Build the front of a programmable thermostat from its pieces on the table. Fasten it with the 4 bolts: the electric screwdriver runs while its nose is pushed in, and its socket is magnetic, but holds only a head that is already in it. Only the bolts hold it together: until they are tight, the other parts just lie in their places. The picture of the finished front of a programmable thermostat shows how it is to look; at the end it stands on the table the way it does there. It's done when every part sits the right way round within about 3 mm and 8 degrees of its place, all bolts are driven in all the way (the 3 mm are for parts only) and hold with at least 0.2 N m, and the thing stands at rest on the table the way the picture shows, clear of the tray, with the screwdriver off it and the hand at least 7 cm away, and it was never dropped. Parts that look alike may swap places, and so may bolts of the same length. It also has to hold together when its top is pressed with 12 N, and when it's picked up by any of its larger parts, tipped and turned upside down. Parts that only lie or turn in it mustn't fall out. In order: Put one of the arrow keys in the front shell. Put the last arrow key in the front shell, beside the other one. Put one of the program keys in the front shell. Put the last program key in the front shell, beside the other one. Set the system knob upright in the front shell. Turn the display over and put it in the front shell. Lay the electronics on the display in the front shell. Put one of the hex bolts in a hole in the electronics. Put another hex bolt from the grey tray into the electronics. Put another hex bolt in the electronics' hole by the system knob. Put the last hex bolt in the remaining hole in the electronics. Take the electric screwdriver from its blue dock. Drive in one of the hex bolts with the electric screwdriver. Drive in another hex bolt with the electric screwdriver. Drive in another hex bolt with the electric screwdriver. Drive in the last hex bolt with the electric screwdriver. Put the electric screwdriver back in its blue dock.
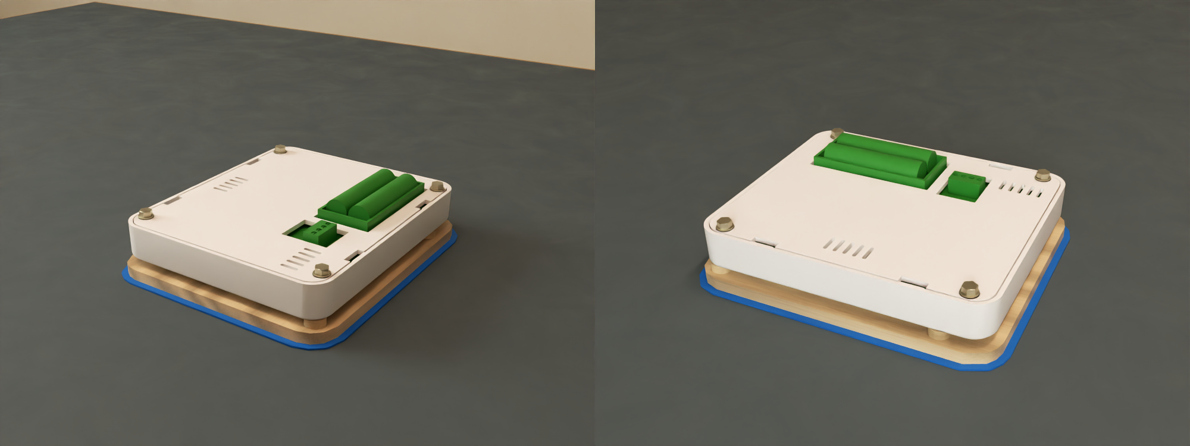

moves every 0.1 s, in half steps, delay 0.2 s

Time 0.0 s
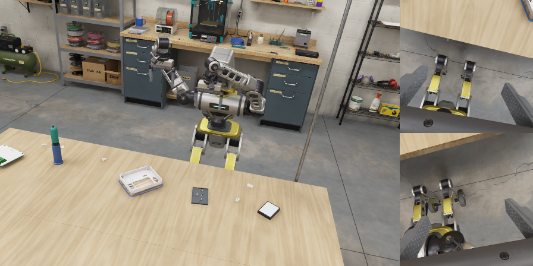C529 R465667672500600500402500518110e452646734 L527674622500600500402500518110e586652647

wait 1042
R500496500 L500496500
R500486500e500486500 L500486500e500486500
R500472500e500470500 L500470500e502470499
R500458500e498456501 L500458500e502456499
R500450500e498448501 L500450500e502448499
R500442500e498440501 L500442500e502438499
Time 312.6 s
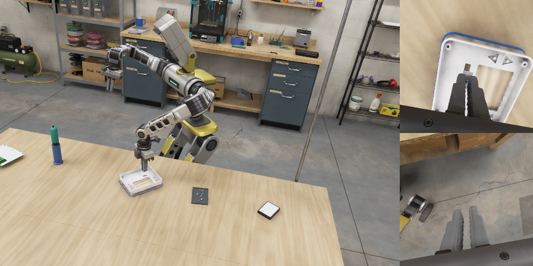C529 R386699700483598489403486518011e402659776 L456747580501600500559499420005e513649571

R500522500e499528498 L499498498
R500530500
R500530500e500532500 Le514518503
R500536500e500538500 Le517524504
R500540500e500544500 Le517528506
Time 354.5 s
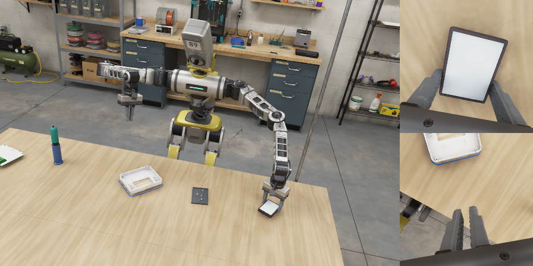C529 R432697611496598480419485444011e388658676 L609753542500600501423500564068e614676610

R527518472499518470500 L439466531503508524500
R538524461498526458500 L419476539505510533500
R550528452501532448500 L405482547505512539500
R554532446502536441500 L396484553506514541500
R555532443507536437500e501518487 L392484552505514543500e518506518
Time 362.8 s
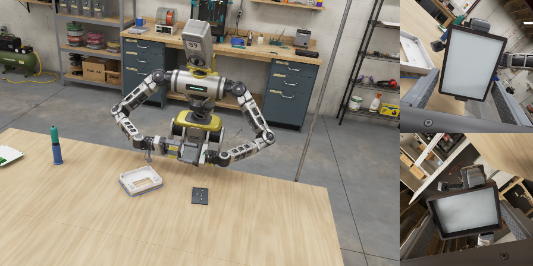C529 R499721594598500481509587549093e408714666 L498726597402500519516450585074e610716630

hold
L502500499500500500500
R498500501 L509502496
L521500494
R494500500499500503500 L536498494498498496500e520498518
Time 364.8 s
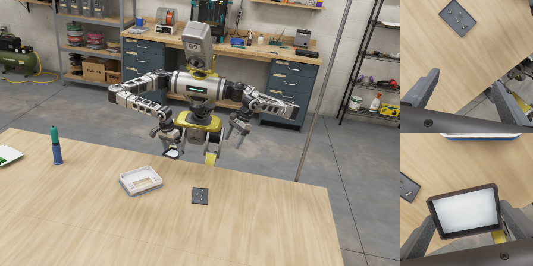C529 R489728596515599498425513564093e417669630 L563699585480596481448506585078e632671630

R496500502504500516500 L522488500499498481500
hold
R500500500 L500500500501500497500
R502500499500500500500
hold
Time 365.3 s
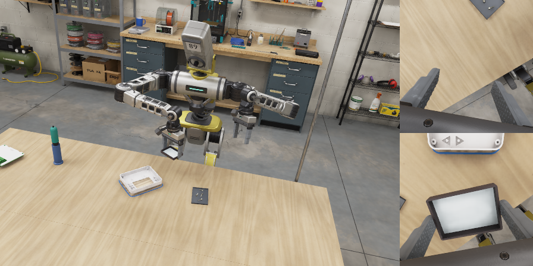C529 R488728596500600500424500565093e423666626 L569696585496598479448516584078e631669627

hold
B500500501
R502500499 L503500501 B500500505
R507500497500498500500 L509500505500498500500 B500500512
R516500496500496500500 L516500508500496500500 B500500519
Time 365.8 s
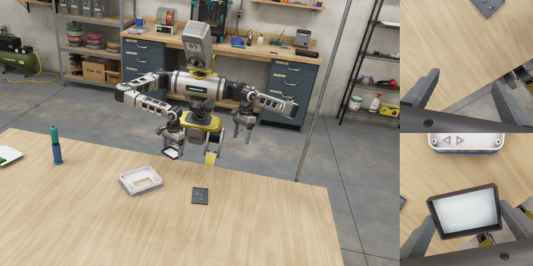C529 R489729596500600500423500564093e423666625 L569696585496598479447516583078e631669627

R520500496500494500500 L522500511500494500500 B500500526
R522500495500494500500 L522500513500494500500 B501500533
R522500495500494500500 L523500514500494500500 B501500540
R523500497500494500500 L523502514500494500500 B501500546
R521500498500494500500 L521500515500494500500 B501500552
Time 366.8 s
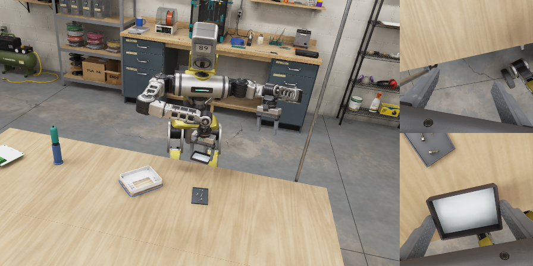C529 R531729592500600500404500527093e460667597 L609696616505598479417516554078e648668680

R512500504500496500500 L510500513500496500500 B501500578
R512498504 L506500510500496500500 B501500581
R510500503500498500500 L506500510 B501500584
R508500503 L504500509500498500500 B501500585
R506500504500498500500 L503500507 B501500586
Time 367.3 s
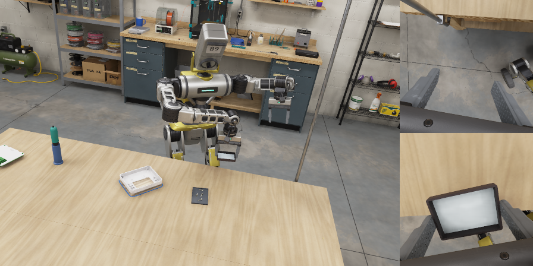C529 R563729601500600500400500494093e493667584 L629696649512598482404516525078e645667722

R505498502500498500500 L502500506500498500500 B501501586
B502501586
B502500585
R497500499 L497500497 B501500583
R497500497 L498500494 B501500581
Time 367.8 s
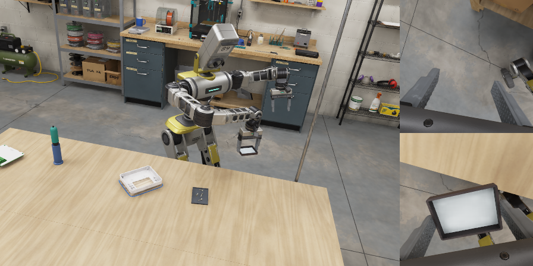C529 R590729620499600500407500462093e529667582 L637696686517598486402516492078e628667762

R496500495 L500500494501502502500 B501500579
R495500493500502500500 L501500493 B501500576
R494500491500504500500 L500500489500502500500 B501500572
R494500491500504500500 L503500486500504500500 B501500567
R493500488500504500500 L504500483500504500500 B501500562
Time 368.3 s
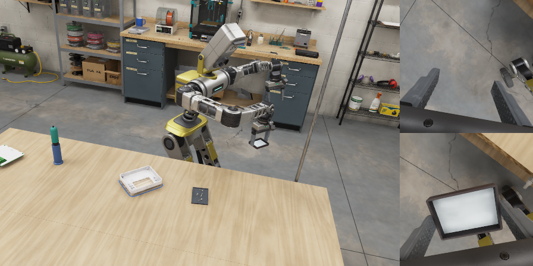C529 R607729642500600500421500439093e559667588 L634696718519598492407515466078e606668788

R492500486500504500500 L506500483502504499500 B501500557
R494500485500504500500 L506500483502504499500 B501500552
R494500485500504500500 L508500482500506500500 B500500546
R493500483500506500500 L507500480500506500500 B500500539
R492500481500506500500 L507500480500506500500 B500500532
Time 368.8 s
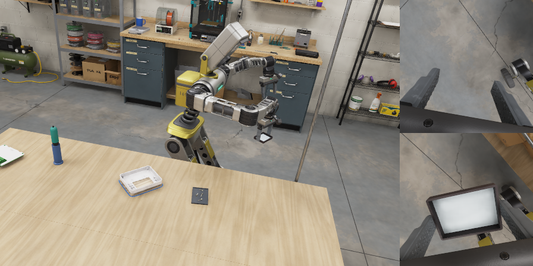C529 R614729657500600500433500426093e577667595 L628696737521598495414516451078e589668801

R494500479500506500500e488492481 L510500477500506500500 B501500526
R494500479500506500500 L512500476500506500500e522500485 B501500519
R494500479500506500500 L512498476500506500500 B500500512
R494500479500506500500 L512498476500506500500
R492502480500506500500 L510502477500506500500 B495500501
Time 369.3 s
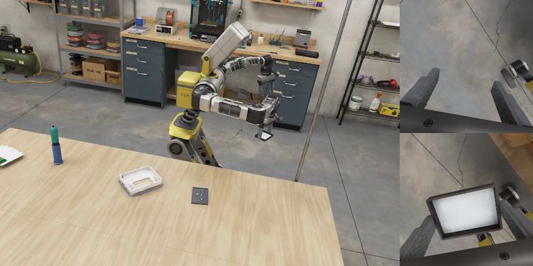C529 R615728660500600500435500424093e583665596 L627696740521598496416516448078e585669803

R495500483500506500500 L510500481 B487500500
R494498491 L502498488499504498500 B477500500
R495498498 L498498496 B467500500
R497498499 B459500500
B451500500
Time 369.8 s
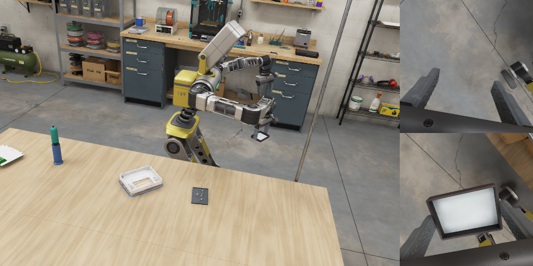C529 R605729659500600500432500426093e573665595 L620696738521598495414516452078e580669802

B445500500
B439500500
B435500500
R500500500 B431500500
B430500500
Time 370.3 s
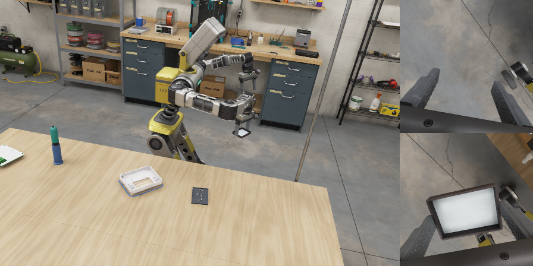C529 R572729666500600500432500426093e544665602 L587696746521598495414516452078e551669809

B430500501
B431500501
B433500500
B436500500
B442500500
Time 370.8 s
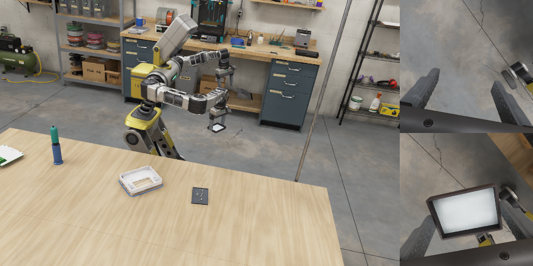C529 R536729675500600500432500426093e508665610 L551696755521598495414516452078e515669818

B448500500
B455500500
B463500500
B472500500
B481500500
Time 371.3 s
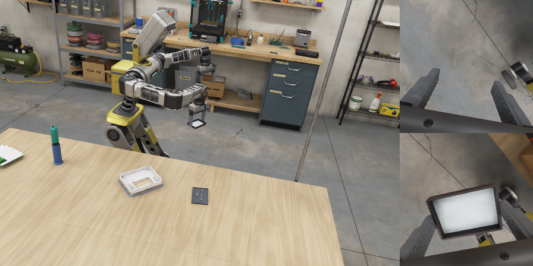C529 R514728680500600500432500426093e482665616 L528696760521598495414516451078e489669824

B491500500
R501500497 L503500497 B498500496
R499500492500502500500 L506500489501502502500 B501500487
R494500481500506500500 L509500479501506502500 B500500475
R489500472500510500500 L511500468500508500500 B500500463
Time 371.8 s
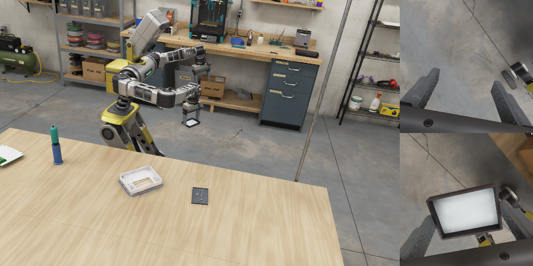C529 R508729678500600500430500429093e475665616 L526696757520598494412516455078e487669823

R485500467500510500500 L512500461500510500500 B500500453
R485500467500510500500 L511500459500510500500 B500500444
R484500472501508502500 L508500462500508500500 B499500435
R484500476500508500500 L504500466499508498500 B499500429
R484500481500508500500 L503500471499508498500 B500500424
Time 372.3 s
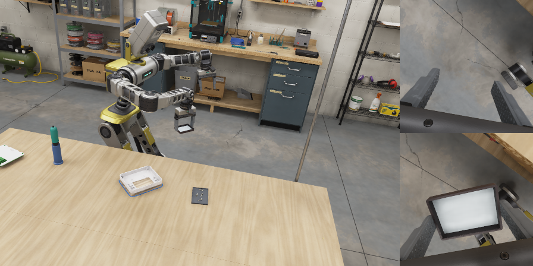C529 R494728653500600500413500452093e450665601 L533696724518598489403515481078e512670799

R487500484500506500500 L501500476500506500500 B500500421
R489500489500504500500 L500500483500504500500 B500500420
L499498492 B500500421
B500500424
R505500502 L502500506500498500500 B500500429
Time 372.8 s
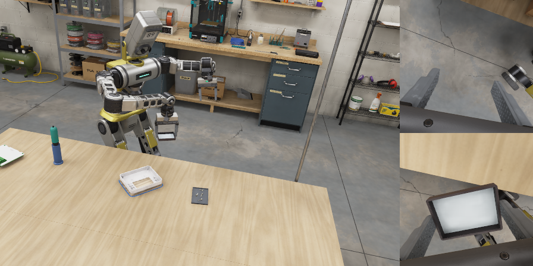C529 R472729632500600500402500480093e411666593 L530696688514598484402516511078e533671763

R509500505500496500500 L503500514 B500500435
R515500509500494500500 L506500519500496500500 B500500443
R520500511500494500500 L510500524500494500500 B500500452
R524500512500492500500 L512500530500492500500 B500500463
R529500514500492500500 L514500535500490500500 B500500474
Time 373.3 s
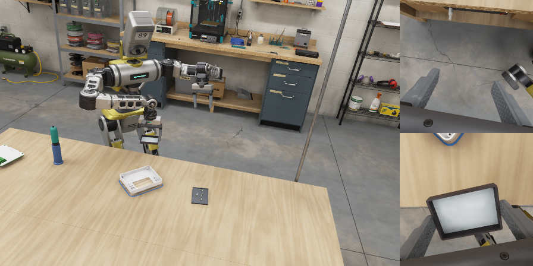C529 R455729622500600500400500500093e387666598 L523696666511598482406516530078e541671738

R532500515500490500500 L516500539500490500500 B500500486
R534498514500490500500 L518502540500490500500
R531498513500490500500 L517500536500490500500
R522500511 L511500526
R511500506500496500500 L503500514500496500500
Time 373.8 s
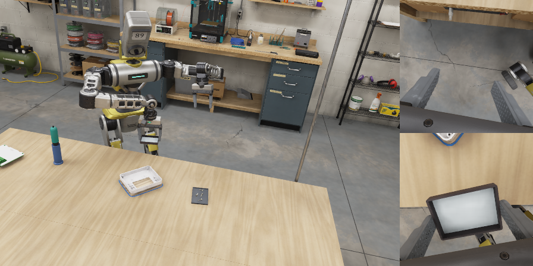C529 R458728624500600500400500496093e390666601 L525696670511598482405516526078e542670742

hold
L501500502
hold
L500500500
hold
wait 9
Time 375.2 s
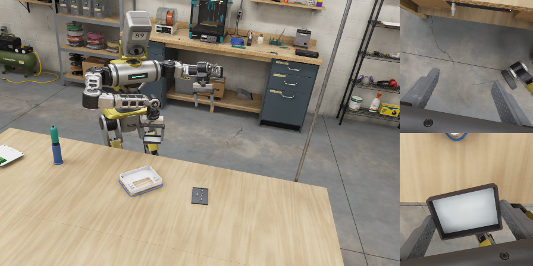C529 R460728624500600500400500494093e392666601 L525696672512598482404516525078e541670744

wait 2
R501500497
R502504488500496500500
R501506476500492500500
R502510456500488500500
R503514438500484500500
R504520421500478500500
R504522408500474500500
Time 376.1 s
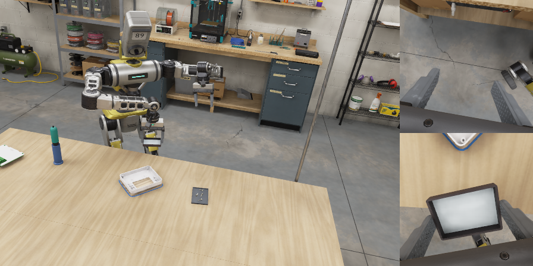C529 R460731616500600501401500486093e390668601 L525696672512598482404516525078e541670744

R505522401500472500500
R504520399499470498500
R503522402497470499500e514508503
R503522400497472499500
R503522402498472501500
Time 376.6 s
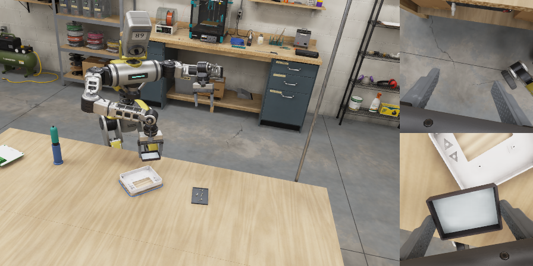C529 R461736590500600501408500461093e391672601 L525696672512598482404516525078e541670744

R505524405500472500500
R503526417499474498500
R502526430497480499500
R502526452498486501500
R501524471498490501500
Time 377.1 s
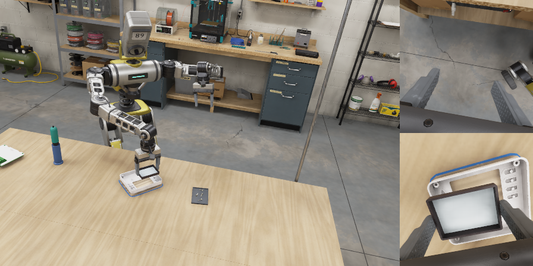C529 R461743567500600502419501441093e402677605 L525696672512598482404516524078e541670744

R502518488
R500510496
R503506501
hold
hold
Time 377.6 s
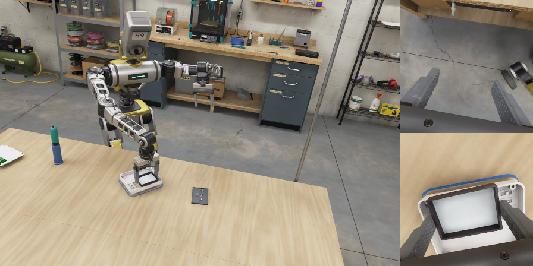C529 R462747563500600501422500438093e407679607 L525696672512598482404516525078e541670744

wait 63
R499500498
R500502494498502496500
R500506489498504494500
R502514488498506494500
R503520492498504496500
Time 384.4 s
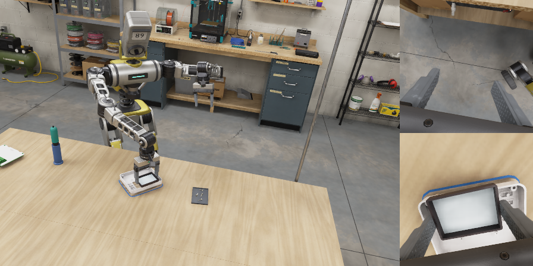C529 R462748562502600500421501439093e406680607 L525696672512598482404516525078e541670744

R504520494
R502524499501500497500
R501526502
R499526503
R498520501
